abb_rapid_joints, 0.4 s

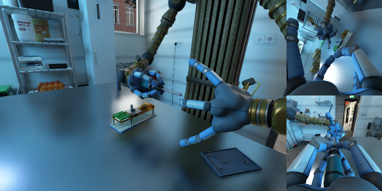R joints 52 27 -90 84 120 -55 38, 581 132 207, 0 100 -1, 71 -1 -70, 25, tips 0 -21 178, 21 0 178, 0 23 178, -23 -1 178. L joints 77 36 -80 73 114 -93 -23, 585 275 186, -1 -98 -20, -97 6 -25, 0, tips 0 9 163, 134 0 166, 0 -10 163, -135 0 166. Torso joints 473. Base. Camera 945 519 345, -57 -76 -32, -80 60 1
T_ROB_R: MoveAbsJ [51.9,26.9,-90.4,83.6,120.3,-54.8,37.8], vmax, fine, tool0;
T_ROB_R: g_MoveTo 24.7;
T_ROB_R: Set_thumb [0.0,-21.2,178.2];
T_ROB_R: Set_index [21.2,-0.2,178.0];
T_ROB_R: Set_middle [0.2,23.0,177.8];
T_ROB_R: Set_ring [-23.1,-0.6,177.7];
T_ROB_L: MoveAbsJ [76.5,36.2,-80.1,73.1,113.9,-93.1,-23.3], vmax, fine, tool0;
T_ROB_L: g_MoveTo 0.0;
T_ROB_L: Set_thumb [0.0,9.3,163.0];
T_ROB_L: Set_index [134.2,0.2,166.5];
T_ROB_L: Set_middle [0.3,-10.1,163.1];
T_ROB_L: Set_ring [-134.6,0.1,166.4];
Set_torso [473.4];
Set_base [0.0,0.0,0.0];

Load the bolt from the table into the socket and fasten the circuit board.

T_ROB_R: MoveAbsJ [52.1,26.5,-90.6,83.7,120.2,-54.6,38.0], vmax, fine, tool0;
T_ROB_R: g_MoveTo 10.0;
T_ROB_R: Set_thumb [-4.0,5.6,161.2];
T_ROB_R: Set_index [-14.8,-1.1,152.0];
T_ROB_R: Set_middle [0.0,-16.9,147.8];
T_ROB_R: Set_ring [17.9,-1.6,147.7];
T_ROB_L: MoveAbsJ [74.5,36.2,-78.8,66.5,122.7,-97.1,-15.5], vmax, fine, tool0;
T_ROB_L: Set_thumb [0.0,7.9,161.9];
T_ROB_L: Set_index [134.7,0.2,166.5];
T_ROB_L: Set_middle [0.3,-7.3,161.2];
T_ROB_L: Set_ring [-134.3,0.1,166.6];
Set_torso [474.7];
